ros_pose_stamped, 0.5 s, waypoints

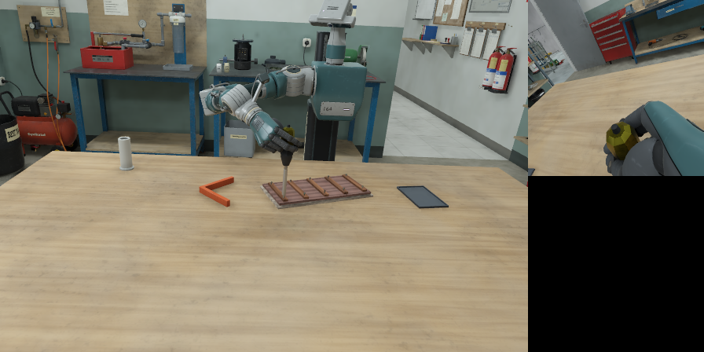R 627 -193 184, -2 84 -54, 100 0 -4, 0, tips 14 39 121, 23 49 123, 5 50 123, -10 44 55, -22 42 51. Base. Camera 1684 -306 527, -92 2 -38, 1 100 4
pose: {position: {x: 0.6274, y: -0.1932, z: 0.1845}, orientation: {x: -0.627, y: -0.614, z: -0.328, w: 0.350}}
gripper: {position: 0.0000}
thumb: {thumb_x: 0.0138, thumb_y: 0.0390, thumb_z: 0.1214}
index: {index_x: 0.0227, index_y: 0.0495, index_z: 0.1229}
middle: {middle_x: 0.0049, middle_y: 0.0499, middle_z: 0.1232}
ring: {ring_x: -0.0100, ring_y: 0.0438, ring_z: 0.0554}
little: {little_x: -0.0219, little_y: 0.0420, little_z: 0.0511}
base: {forward: 0.0000, left: 0.0000, turn_left: 0.000}

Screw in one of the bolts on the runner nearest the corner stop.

pose: {position: {x: 0.6278, y: -0.1929, z: 0.1817}, orientation: {x: -0.627, y: -0.614, z: -0.328, w: 0.349}}
thumb: {thumb_x: 0.0149, thumb_y: 0.0700, thumb_z: 0.1054}
index: {index_x: 0.0187, index_y: 0.0321, index_z: 0.1138}
middle: {middle_x: 0.0050, middle_y: 0.0400, middle_z: 0.1177}
ring: {ring_x: -0.0100, ring_y: 0.0424, ring_z: 0.0566}
little: {little_x: -0.0212, little_y: 0.0413, little_z: 0.0513}
